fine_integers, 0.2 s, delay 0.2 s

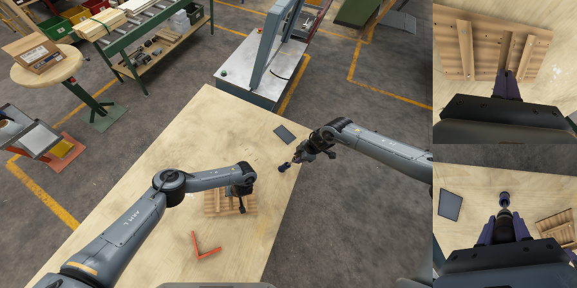R 492 -431 218, 0 0 -100, -96 26 0, 35. L 321 -76 106, -2 17 -99, -2 99 17, 4. Base. Head 0 64. Camera 222 0 940, 44 0 -90, 0 -100 0
49208,-43083,21751,19050,-24965,68,3527,32124,-7586,10575,326,-31149,-2607,432,0,0,0,19,11180

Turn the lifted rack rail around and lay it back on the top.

49219,-43197,15779,19058,-24986,126,2540,32148,-7603,10404,328,-31158,-2573,23,9,9,0,38,11185
